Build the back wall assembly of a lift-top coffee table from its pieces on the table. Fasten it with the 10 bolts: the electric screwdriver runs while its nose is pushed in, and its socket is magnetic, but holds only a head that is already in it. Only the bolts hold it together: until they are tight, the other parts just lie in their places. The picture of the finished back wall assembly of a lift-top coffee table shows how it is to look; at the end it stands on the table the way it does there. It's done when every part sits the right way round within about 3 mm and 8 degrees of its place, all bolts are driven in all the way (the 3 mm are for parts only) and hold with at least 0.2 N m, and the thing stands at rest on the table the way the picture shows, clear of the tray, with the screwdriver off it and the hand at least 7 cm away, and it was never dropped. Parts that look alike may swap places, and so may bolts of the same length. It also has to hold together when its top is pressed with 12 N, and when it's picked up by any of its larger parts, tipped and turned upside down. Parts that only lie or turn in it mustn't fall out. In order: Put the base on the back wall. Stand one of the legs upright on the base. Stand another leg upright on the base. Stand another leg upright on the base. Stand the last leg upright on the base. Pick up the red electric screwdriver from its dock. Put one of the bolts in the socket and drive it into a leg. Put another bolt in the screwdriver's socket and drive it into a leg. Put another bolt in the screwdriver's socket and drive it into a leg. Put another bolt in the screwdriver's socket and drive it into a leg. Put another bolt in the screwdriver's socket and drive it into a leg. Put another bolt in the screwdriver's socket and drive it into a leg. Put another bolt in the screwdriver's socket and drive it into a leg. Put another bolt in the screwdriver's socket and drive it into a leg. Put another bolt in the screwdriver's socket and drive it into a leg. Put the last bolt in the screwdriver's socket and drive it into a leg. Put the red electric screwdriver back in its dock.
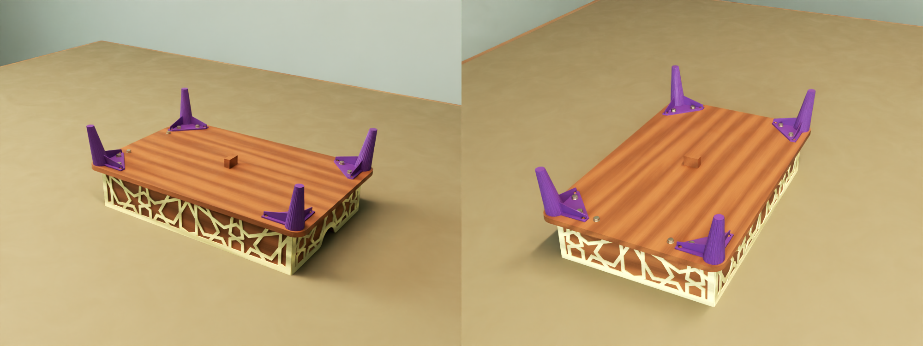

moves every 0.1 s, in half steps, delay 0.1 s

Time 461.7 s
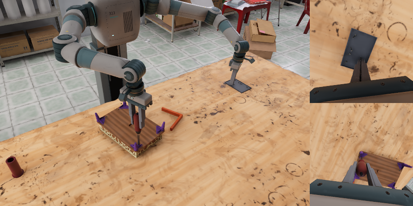C538 R482685447501600501419500559035e407616489 L627732596497600501453500412002e596643671

hold
hold
hold
hold
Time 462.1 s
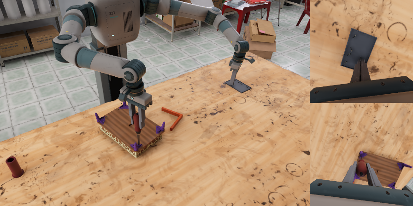C538 R482685447501600501419500559035e407616489 L627732596497600501453500412002e596643671

hold
R498508503
R502508504
hold
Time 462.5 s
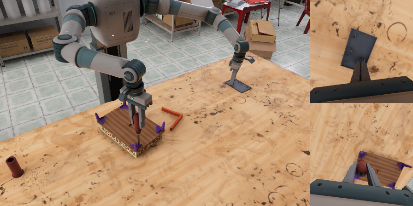C538 R482685447501600501419500559035e407616489 L627732596497600501453500412002e596643671

R503508502
R501508498
R498508496
R495508496501500498500
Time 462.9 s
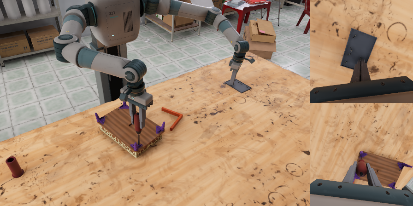C538 R482685447500600501419500559035e408616490 L627732596497600501453500412002e596643671

R492508497
R490508500
hold
R490508503
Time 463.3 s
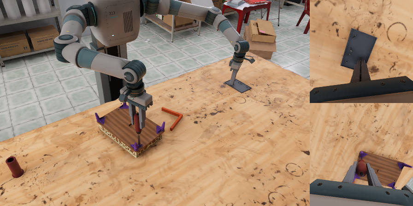C538 R482685447501600502419500559035e408616490 L627732596497600501453499412002e596643671

R492508507
R494508508
R497508508
R498508506
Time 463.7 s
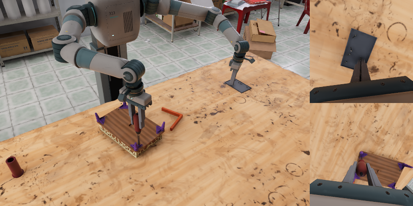C538 R482685447502600501419501559035e406616489 L627732596497600501453500412002e596643671

R501508506
hold
R500508503
R500508500
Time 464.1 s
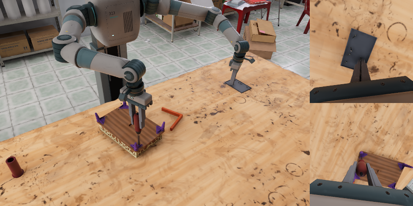C538 R482685447501600500419501559035e407616489 L627732596497600501453500412002e596643671

R498508499
hold
R496508499
R494508501
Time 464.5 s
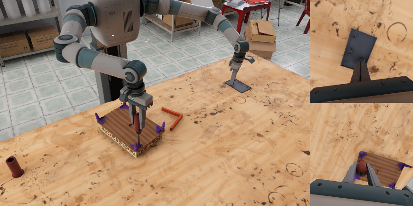C538 R482685447501600501419500559035e408616490 L627732596497600501453500412002e596643671

R492508501
hold
R492508504
R494508505
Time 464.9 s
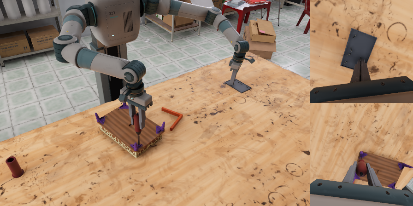C538 R482686447501600501419500559035e407616489 L627732596497600501453500412002e596643671

R495508506
hold
R498508506
R498508503
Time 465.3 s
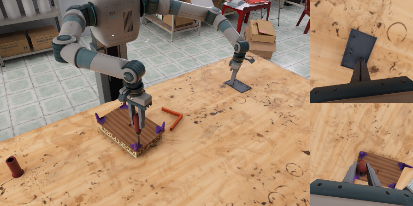C538 R482686447502600501419501559035e407616489 L627732596497600501453500412002e596643671

hold
hold
R496508502
hold
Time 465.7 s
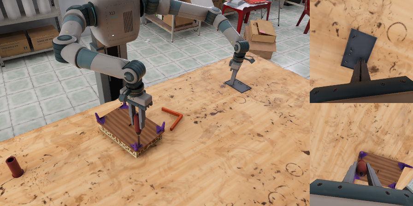C538 R482686447501600501419501559035e407616489 L627732596497600501453500412002e596643671

hold
hold
hold
hold
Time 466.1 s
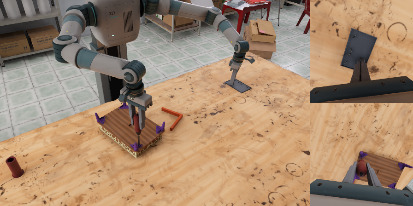C538 R482686447501600501419500559035e407616489 L627732596497600501453500412002e596643671

hold
hold
R498508503
hold
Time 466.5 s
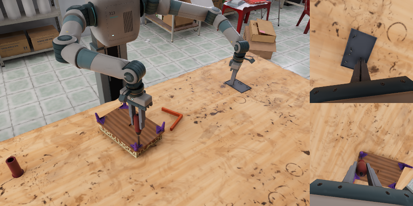C538 R482686447501600501419500559035e407616489 L627732596497600501453500412002e596643671

hold
hold
R495508504
hold
hold
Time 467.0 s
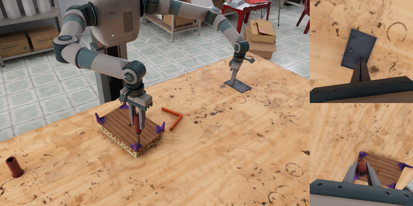C538 R482686447501600501419500559035e408616489 L627732596497600501453500412002e596643671

hold
R498510503
hold
hold
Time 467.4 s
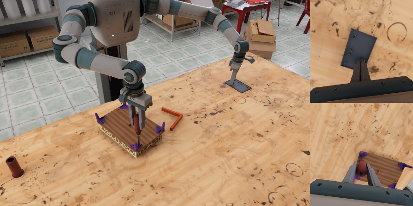C538 R482686447501600501419501559035e407616489 L627732596497600501453500412002e596643671

hold
hold
hold
hold
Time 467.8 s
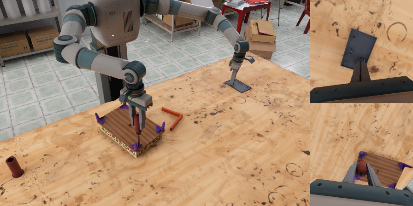C538 R482686447501600501419500559035e408616489 L627732596497600501453500412002e596643671

R495506504
R496502505
R497498508499500502500
R505498516489500507500
R512500527479500514500
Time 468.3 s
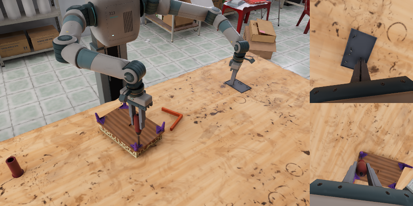C538 R482686447501600501419500559035e407616489 L627732596497600501453500412002e596643671

R519504535471500521500
R522506540467500523500
R524510541466502524500
R523512543466500524500
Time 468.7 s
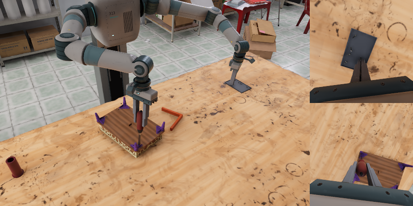C538 R485686451492599487419501559035e410613490 L627732596497600501453500412002e596643671

R523516543466500524500
R521516539467500523500
R515506529478500516500
R510494520
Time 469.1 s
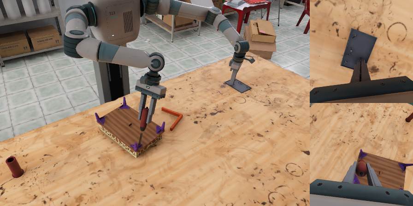C538 R489688457479592468419502558035e419611492 L627732596497600501453500412002e596643671

R503478512
R501468508
R501470506
hold
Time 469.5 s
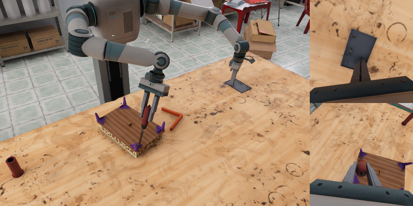C538 R490687459476590464419502558035e422610493 L627732596497600501453500412002e596642671

hold
hold
hold
hold
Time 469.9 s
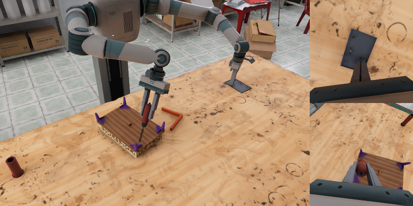C538 R490685460476590464419502558035e423609493 L627732596497600501453500412002e596642671

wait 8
R499478504 L497478500
R501454508 L496452499
R512436527502492501500 L486436489496506502500
R528432552506482502500 L472436478491516508500
R544444577510470503500 L459452468487528513500
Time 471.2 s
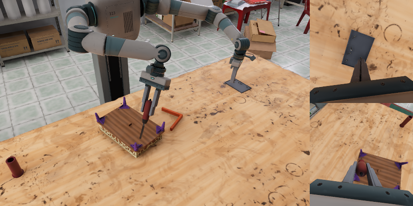C538 R491679461476590464418501557035e423607493 L627726595496600501452499412002e596641672

R558462595514462501500 L449470461482536519500
R566478604516456502500 L446484456480540520500
R569486610517452501500 L444492452478542521500
R569488610516450502500 L442494450477542520500
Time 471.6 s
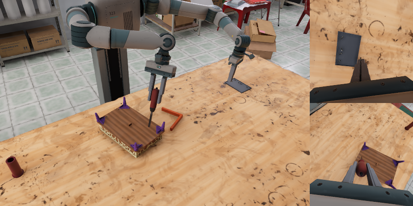C538 R500673475482593466408497540035e426603495 L620721590487599494438487423002e596640672

R568488611514450501500 L441492452474542520500
R567488610514450501500 L441492452472542519500
R567488610513450500500 L443490453471542518500
R567488610513450500500 L443490453469542517500
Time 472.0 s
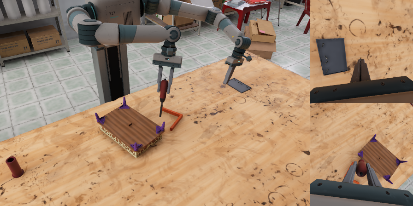C538 R511672491490595470401494515035e433602498 L611721582474596485425471441002e596642670

R565490609511450499500 L441492452468542515500
R565488609510450497500 L441492452466540514500
R564488610510450497500 L440494453466540514500
R565486611508450496500 L440494453465538513500
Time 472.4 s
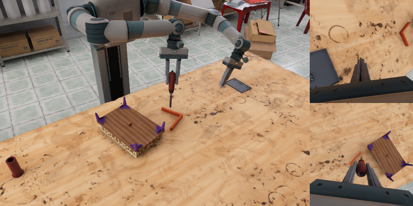C538 R522671508498597474401494488035e440602501 L603720575463590477417456464002e595645669

R565488611508450496500 L443492453463536512500
R563496607506450495500 L443492453461536511500
R556506597504452495500 L443490453461536511500
R542522576504458495500 L442492455460536509500
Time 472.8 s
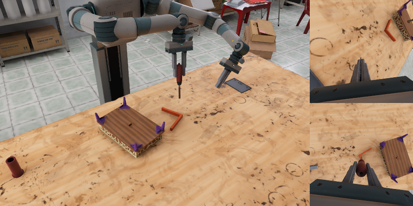C538 R532670524506597478407497462035e448602506 L595719568452582469416447490002e594649667

R528538552504464495500 L443490453458534508500
R512538527502476497500 L442492455458532508500
R505526514 L441490452457530507500
L443490453457530507500
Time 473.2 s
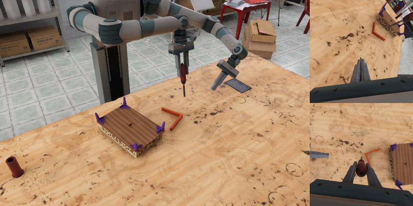C538 R537675532511598481416499446035e452605508 L586718560442572462419444517002e593655664

R498502503 L443490453455528506500
L442490455454528504500e484540472
L442488455454526504500
L443488456452524503500
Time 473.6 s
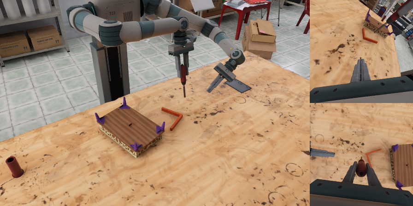C538 R537676532512598482416500445035e452606508 L578717553434561456425448542002e590661661

L446488456452522503500
L446490456452522503500
L447488454450520502500
L446488453450520502500
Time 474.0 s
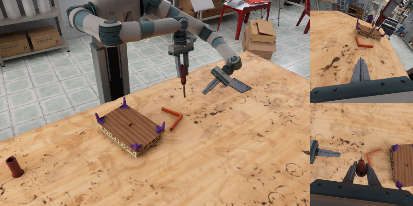C538 R537676532512598482416500445035e452606508 L570716546427548451432460562002e588667658

L444486454449518501500
L444486454449516501500
L443486456449514501500
L446490458449512501500
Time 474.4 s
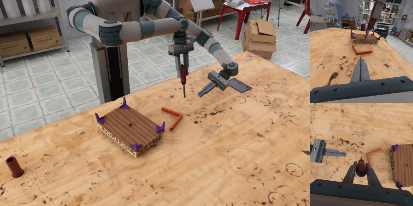C538 R537676532512598482416500445035e452606508 L562714539422534447439478576002e583675653

L447492461452510500500
L445502463462508501500
L439510461
L436518458
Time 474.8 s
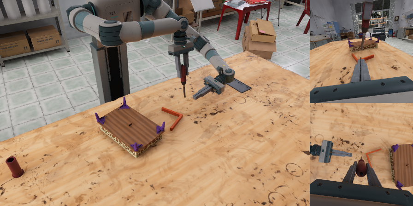C538 R537676532512598482416500445035e452606508 L554714533419520445444497583002e577682648

L438522459
L450518469
L468510483
L483504492
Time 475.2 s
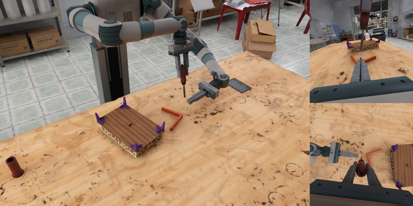C538 R537676532512598482416500445035e452606508 L546717527418519445444500583002e573687643

hold
hold
hold
hold
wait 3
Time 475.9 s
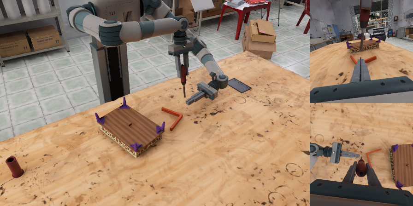C538 R537676532512598482416500445035e452606508 L545718526418519445444500583002e572687643

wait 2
R499498502
R508508506497498498500
R514520511
R517528513495498496500
R513526510
R506518505
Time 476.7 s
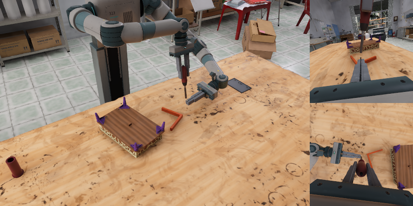C538 R539679533513597480417500444035e454608509 L545718526418519445444500583002e572687643

hold
L497496500
hold
hold
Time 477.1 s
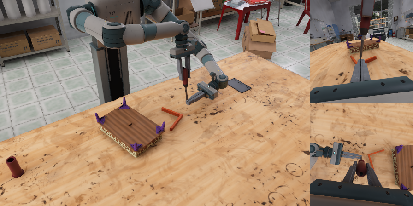C538 R540682534513597480417500444035e455609509 L545718526418519445444500583002e572687643

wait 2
R498498503
R498500503
R498502503
R499504502
R499504502
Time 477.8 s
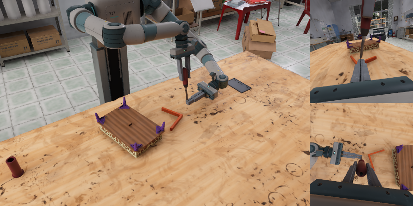C538 R540682534513597480417500444035e455610510 L545717526418519445444500583002e572687643

R499504502
R497496500
hold
hold
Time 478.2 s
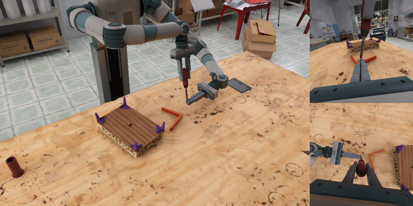C538 R541683534513597479417499444035e456610510 L545718526419519445444500583002e572687643

hold
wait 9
R499498502
R498498499
R500498497503500500500
